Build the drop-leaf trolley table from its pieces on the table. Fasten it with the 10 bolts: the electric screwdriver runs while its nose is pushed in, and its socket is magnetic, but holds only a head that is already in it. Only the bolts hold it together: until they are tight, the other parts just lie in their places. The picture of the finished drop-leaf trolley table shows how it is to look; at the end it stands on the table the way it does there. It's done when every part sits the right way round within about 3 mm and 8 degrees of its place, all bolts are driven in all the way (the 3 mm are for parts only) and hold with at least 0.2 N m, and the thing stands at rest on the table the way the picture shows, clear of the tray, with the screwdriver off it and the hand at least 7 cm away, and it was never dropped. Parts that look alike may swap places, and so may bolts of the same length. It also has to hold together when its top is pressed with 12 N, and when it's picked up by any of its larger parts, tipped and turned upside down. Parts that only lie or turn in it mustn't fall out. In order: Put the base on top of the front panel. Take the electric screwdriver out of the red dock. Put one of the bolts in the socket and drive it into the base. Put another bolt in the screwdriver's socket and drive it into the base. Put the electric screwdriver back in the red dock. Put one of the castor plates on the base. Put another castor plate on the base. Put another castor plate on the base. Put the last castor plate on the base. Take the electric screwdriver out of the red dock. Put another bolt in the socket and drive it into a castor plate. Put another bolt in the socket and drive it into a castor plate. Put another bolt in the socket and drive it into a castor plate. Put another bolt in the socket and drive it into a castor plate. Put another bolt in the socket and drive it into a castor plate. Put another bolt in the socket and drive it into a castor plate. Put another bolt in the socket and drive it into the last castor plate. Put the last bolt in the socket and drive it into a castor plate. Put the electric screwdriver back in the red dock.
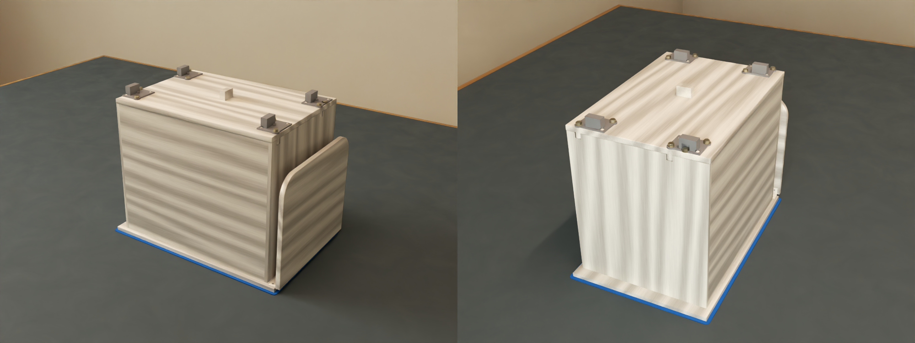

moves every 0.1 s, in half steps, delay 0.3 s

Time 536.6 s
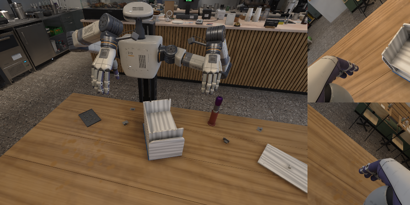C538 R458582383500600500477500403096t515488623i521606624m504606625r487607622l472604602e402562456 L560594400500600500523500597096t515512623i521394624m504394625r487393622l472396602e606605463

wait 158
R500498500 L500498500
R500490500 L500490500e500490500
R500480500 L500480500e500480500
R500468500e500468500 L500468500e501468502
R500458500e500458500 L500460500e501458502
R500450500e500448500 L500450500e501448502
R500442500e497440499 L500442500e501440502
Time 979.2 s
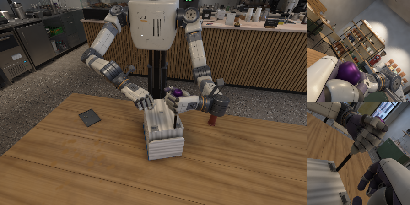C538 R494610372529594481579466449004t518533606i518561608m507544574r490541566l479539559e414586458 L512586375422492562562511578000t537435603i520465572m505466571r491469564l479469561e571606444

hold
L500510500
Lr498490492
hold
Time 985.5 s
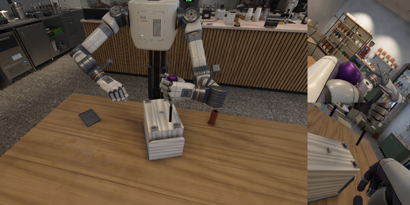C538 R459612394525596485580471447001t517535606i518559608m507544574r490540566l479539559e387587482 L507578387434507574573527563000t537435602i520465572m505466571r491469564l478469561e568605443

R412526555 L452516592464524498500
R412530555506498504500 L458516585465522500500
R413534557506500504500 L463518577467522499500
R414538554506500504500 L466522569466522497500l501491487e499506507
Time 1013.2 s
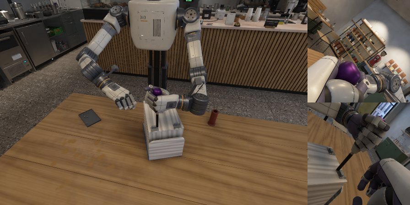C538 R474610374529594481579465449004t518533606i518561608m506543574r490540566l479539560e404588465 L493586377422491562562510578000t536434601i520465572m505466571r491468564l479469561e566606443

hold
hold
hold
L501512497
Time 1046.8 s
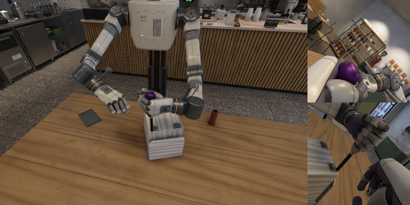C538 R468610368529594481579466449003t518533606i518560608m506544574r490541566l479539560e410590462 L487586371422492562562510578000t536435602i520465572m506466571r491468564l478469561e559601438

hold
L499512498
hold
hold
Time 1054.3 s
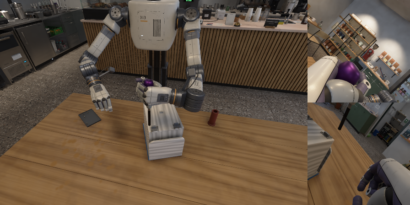C538 R446624389521595478539471413002t518535606i518559608m506543574r490540566l479539560e393602494 L486577379431503572571522567000t537435602i520465572m505466570r491468564l479469561e559600436

R445536554508540499500 L488514590469520498500
R447536553508540499500 L486512589469520498500t497495496
R447536553508538499500 L487512586469522498500l500491489
R445534554508538499500 L489514576470522500500
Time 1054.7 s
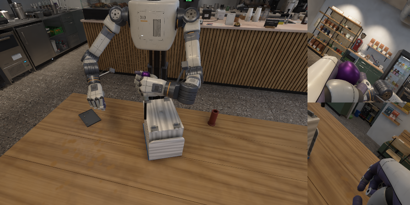C538 R435631399516596478513475404002t518535606i518559608m506543574r490540566l479539560e391606508 L484580397441520579579535550000t537435603i520465572m505466570r491468564l479469561e560606442

R442534557508538499500 L492518567471520499500t498495497
R439534561508538499500 L492522562471520497500
R433532563508538499500 L492524562469520498500
R429532567508540499500 L491528560469520498500
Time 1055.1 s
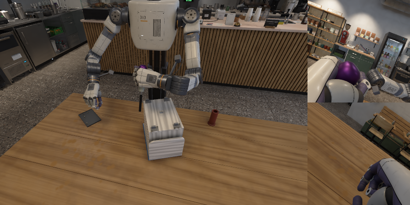C538 R423637410512597479487481403002t518535606i518559608m506543574r490540566l479539560e392609522 L482584412453536580585543531000t536434601i520465572m505466570r491468564l478469561e560609446

R427530568508540499500 L492532558469520498500
R428530570507540497500 L491538556469520498500
R429530567508538499500 L491544556470520500500
R432532566510538498500 L491546556470520500500t497495498
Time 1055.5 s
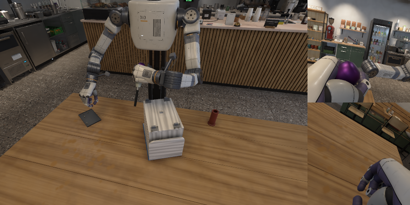C538 R409644424508598481461486409002t518535606i518559608m506543574r490540566l479539560e394609536 L480590424464553577588546509000t537435601i520465572m505466570r491468564l478469561e561611448

R439532561510538498500 L491546556470520500500
R445534554508540499500 L492550553471520497500
R451536549508540499500 L494554553471520497500r499490493
R461540541508538499500 L493554551471520497500m502489487
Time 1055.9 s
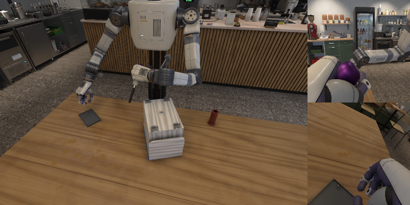C538 R395650437506599485438492422002t518535606i518559608m506543574r490540566l479539560e397609546 L479600435474568569588546488000t536435602i520465572m505466570r491468564l478469561e561613452

R471542530508536499500 L494552548471518499500
R483544516506532499500 L494548542476516499500
R492542508506526499500e528522484 L494542533478512500500
R497542503 L495532524483510501500r499490492l499492489
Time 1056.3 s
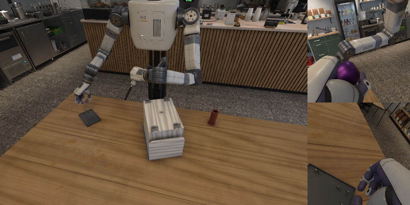C538 R387658445504599489419497441002t518535606i518559608m506543574r490540566l479539560e404612549 L478612445484581557586540467000t536435602i520465572m506466571r491468564l478469561e562615455

R499536503 L498520516489508500500
R501522502 L499510509494504501500
Lt498495497
hold
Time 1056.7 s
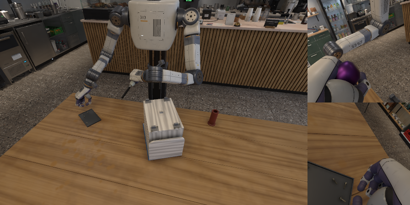C538 R385666447503600492413498451002t518535606i518559608m506543574r490540566l479539560e408616547 L477619450488587549583536457000t536435602i520465572m506466571r491468564l478469561e563617457

Ll500491488
Lm501489486
R500500500
Ll500491488
hold
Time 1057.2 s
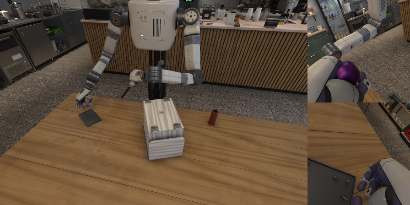C538 R386667447503600492413498451002t518535606i518559608m506543574r490540566l479539560e409616547 L477620451488587548583536456000t537435602i520465572m505466571r491468564l478469561e563617458

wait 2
R501506497
R502518495
R503530492
R503536492498502501500
R505536496
R502530499
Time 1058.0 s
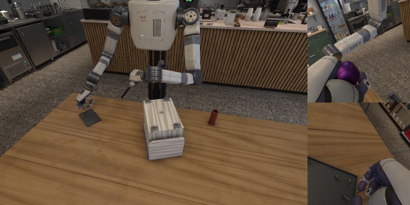C538 R386670446503600492413498450002t518535606i518559608m506543574r490540566l479539560e410617546 L477620451488587548583536456000t537435602i520465572m505466571r491468564l478469561e563617458

R502520499 Lt497494496
R500510500 Lr499490491
hold
hold
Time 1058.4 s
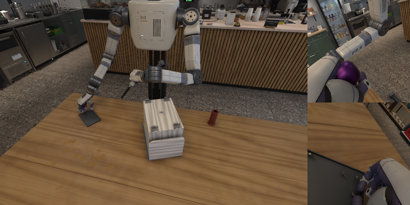C538 R386676445503600491413498451002t518535606i518559608m506543574r490540566l479539560e412618545 L477620451488587548583536456000t537435602i520465572m505466571r491468564l478469561e563617458

Lt497495497l501491488
hold
R500504500
R500510500 Ll500491488
R500512500
R500510500
R500508500
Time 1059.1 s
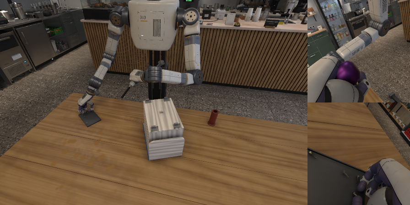C538 R386677445503600491413498451002t518535606i518559608m506543574r490540566l479539560e413618545 L477620451488587548583536456000t536434601i520465572m505466570r491468563l479469561e563617458

Rt499500501 Lt498495498r498490492
R501506502
hold
Rt500499501 Lr499490492
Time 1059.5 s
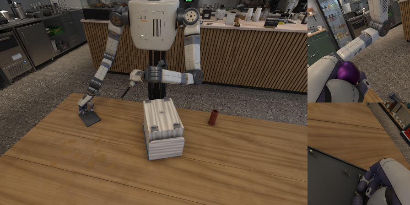C538 R386678445502600491413497451001t518535606i518559607m506543574r490540566l479539560e413619544 L478620451488587548582536456000t536434601i520465572m505466570r491468563l479469561e563617458

R501504502t500501501i500498501 Lt497495497
Rt500501500i500498500
Rt501504498i501496498m500500497r500500498l500500498
Rt501506497i501494497r500500497l501500497
Rm500500497
R500504500m500500497r500500497l501501497
Rm500500497r500500497
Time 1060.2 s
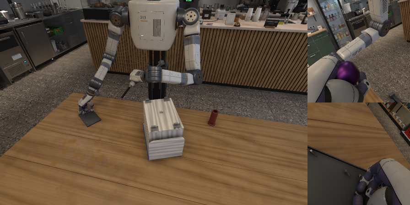C538 R387678445503600491413498451000t518538605i519556607m506543573r490540565l479539559e413619545 L477620451488587548583536456000t537435602i520465572m505466570r491468564l479469561e563617458

Rt500503499i501497499m500500497l500500498
Rt500503500m500500497r500500497l500500498 Ll500491489
R500504500i500497500m500500497l500500498
Rt500502500m500500497r500501497l500501498
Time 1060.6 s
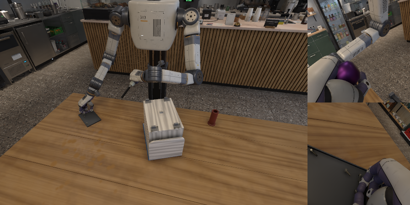C538 R387679445502600491413497451000t518540604i519554606m506543569r490540561l479540555e413619544 L477620451488587548583536456000t537435602i520465572m505466570r491468564l479469561e563617458

Rt500503499i500497499m500500497l500501498 Ll499489488
Rm500501498r500501498
Rt500504498i501496498m500501498r500501498l500501499
Rm500501499l500501499
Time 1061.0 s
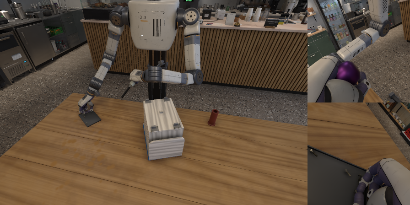C538 R387678445502600490413497451000t518540605i519554606m507543565r490541558l479540553e413619544 L478620451488587548583536456000t537435602i520465572m505466571r491468564l478469561e563617458

Rt500504499m500501499r500501499
Rr499501499 Lm502489485
hold
hold
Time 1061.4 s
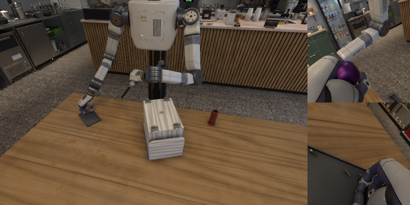C538 R386678445502600490413497451000t518541604i519554606m507544563r490542556l478542551e413619545 L477620451488587548583536456000t537435602i520465572m505466571r491468564l478469561e563617458

Rr500501500
Rt501506497i501494497
R500500500t501510495i502491495m500500501
R500496500
R498492501
R498488501t501509496
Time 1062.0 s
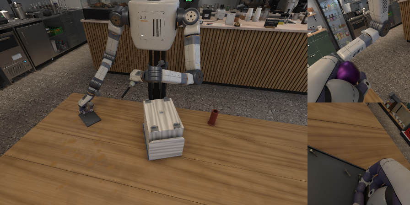C538 R386678445502600490413497451000t518541605i519554606m506545563r490543556l478542551e413619545 L477620451488587548583536456000t537435602i520465572m506466570r491468564l478469561e563617458

R500484500t501509495i502490494
R501486502 Lm501489486
R500492500t501509494m500500499 Ll498489488
hold
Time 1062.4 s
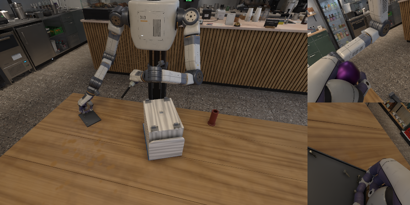C538 R386677445503600491413498451000t518542605i519554607m507545563r490543556l478542551e413618545 L477620451488587548583536456000t537435602i520465572m506466570r491468564l478469561e563617458

hold
Lt497495497l499489488
hold
R501498502 Lr499490493
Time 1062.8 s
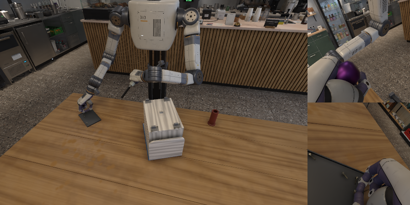C538 R386675445503600491413498451000t518542605i520554607m507545562r490543556l478542551e413618545 L477620451488587548583536456000t537435602i520465572m505466570r491468564l478469561e563617458

R501488502
R500476500
R500468500501496497500
R501464497501490497500 Lr499490492
R507466495500480496500 Lt498495497l500489487
R512470493499474494500
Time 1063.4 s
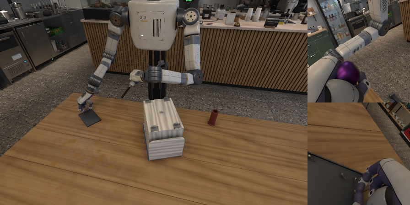C538 R386672445503600491413498451000t518542605i520554607m507545562r490543556l478542551e411618546 L477620451488587548583536456000t536435602i520465572m505466570r491468564l478469561e563617458

R519472488499472494500
R525474483499470494500
R534474477499470494500e461478490
R537476475501470493500 Lm502489486
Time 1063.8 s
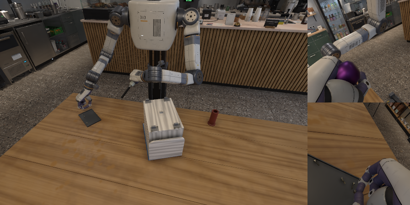C538 R388666444507599492420501439000t518542605i520554607m507545562r490543556l478542551e405614547 L477620451488587548583536456000t537435602i520465572m505466570r491468564l479469561e563617458

R541478474501470493500
R542478471499468494500 Ll499489487
R544478470499468494500 Li501493482
R541478469499470494500
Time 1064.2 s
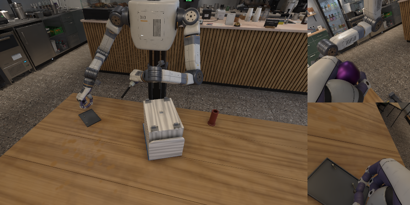C538 R395661440513599495435504424000t518542605i520554607m507545562r490543556l478542551e398610544 L477620451488587548583536456000t537435602i520465572m506466570r491468564l479469561e563617458

R540480472501470491500 Lt497495497
R539480475501470491500 Ll499489488
R537478475501470493500t501510494
R535478476499470494500
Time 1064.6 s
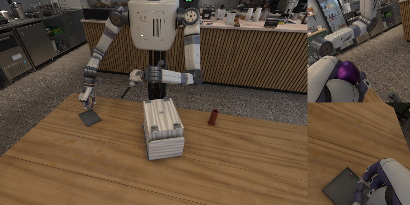C538 R404656434518598498453506412000t518542605i520554607m507545562r490543556l478542551e393608538 L477620451488587548583536456000t537435602i519465572m506466570r491468564l478469561e563617458

R534476477499470494500
R534476477499470494500
R534476477501470493500
R534476477501470493500
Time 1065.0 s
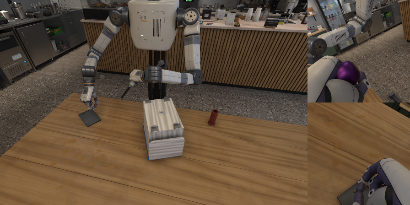C538 R412652429522598503473509404000t518542605i520554607m507545562r490543556l478542551e389606532 L477620451488587548583536456000t536434601i519465572m506466570r491468564l478469561e563617458

R533474475499470492500 Lt497496498
R535474476499470492500
R535476476501470493500 Lm501489486
R535476476501470493500 Lr498490492
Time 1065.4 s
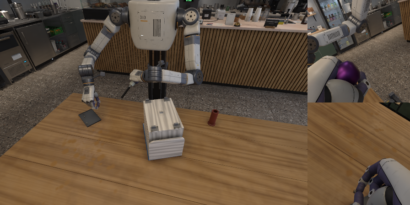C538 R419647424525596508494510401000t518542605i520554607m507545562r490543556l478542551e387604524 L477620451488587548583536456000t536434601i519465572m506466570r491468564l478469561e563617458

R533476475499470494500
R534476477499470494500t502510494 Li502493482
R534476477499470494500
R534476477501470493500 Lm501489487
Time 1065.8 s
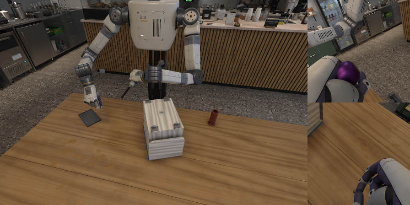C538 R426642420528595514515510402000t518542605i520554607m507545562r490543556l478542551e387603515 L477620451488587548583536456000t536435602i519465572m505466570r491468564l478469561e563617458

R535476476501470493500
R537476474499470494500 Lr499490492
R538474473499470494500
R538474473499470494500
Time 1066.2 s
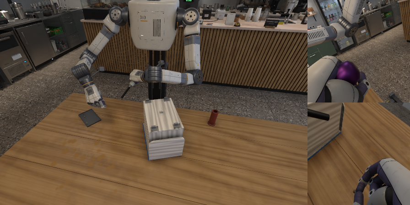C538 R433638415528594520536509407000t518542605i520554607m507545562r490543556l478542551e389603505 L477620451488587548583536456000t536435602i519465572m505466570r490468564l478469561e563617458

R540474472501470493500
R540474472501470493500 Lt498496498
R540474472499470494500
R538474473499470494500
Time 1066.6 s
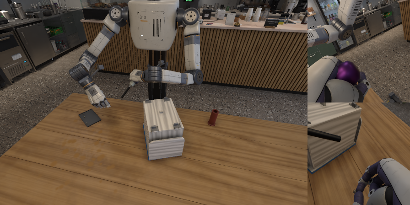C538 R440633410527593526555507417000t518542605i520554607m507545562r490543556l478542551e393602493 L477620451488587548583536456000t536435602i520465572m505466571r491468564l478469561e563617458

R537474475499470494500 Lm502489486
R535474476499470494500
R533478480499472494500
R528480484501472493500
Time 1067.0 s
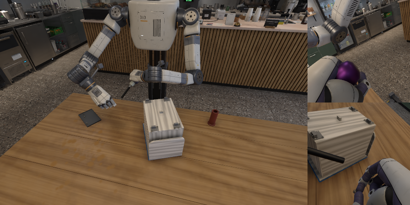C538 R448627405526591532572504430000t518542605i520554607m507545562r490543556l478542551e399599481 L477620451488587548583536456000t536435602i520465572m505466571r491468564l478469561e563617458

R519484490500476496500
R515488494500480496500
R512490503501488497500
R512492512500494500500
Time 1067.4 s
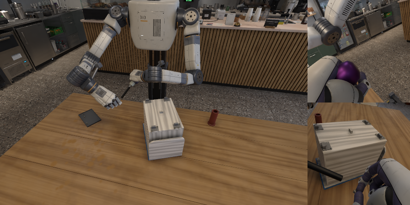C538 R454623401523590537584501446000t518542605i520554607m507545562r490543556l478542551e404595471 L477620451488587548583536456000t536435602i520465572m506466571r491468564l478469561e563617458

R513492521
R510494524 Lt498495497
R507494517 Lr499490491
hold
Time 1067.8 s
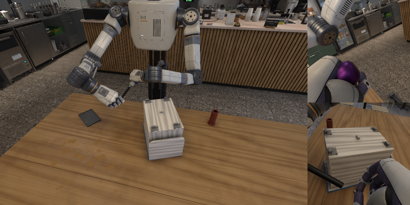C538 R457621402521590539588500453000t518542605i520554607m507545562r490543556l478542551e405595470 L477620450488587548583536456000t536435602i520465572m506466571r491468564l478469561e563617458

hold
hold
hold
Lr499490492
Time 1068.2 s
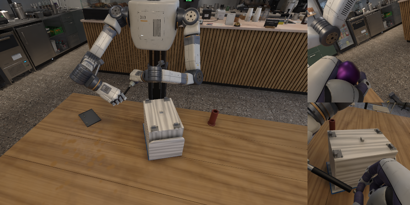C538 R458620405521590538588500453000t518542605i520554607m507545562r490543556l478542551e405596472 L477620451488587548583536456000t537435602i520465572m506466570r491468563l478469561e563617458

hold
Lm501489486
hold
R501500502
R502500504
R502500506
hold
R502498504
R502498504
